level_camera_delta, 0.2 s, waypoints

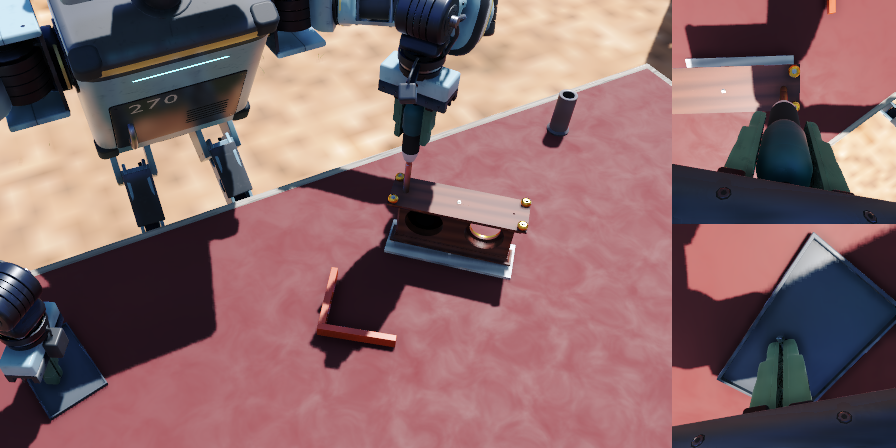R -441 951 534, 0 100 0, 4 0 100, 2. L 125 705 830, -1 100 -2, -86 0 52, 34. Base. Camera 1727, 0 74 67, 100 0 0

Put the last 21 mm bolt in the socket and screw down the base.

R502489501500499500498 L499490500500499500466 B500500500
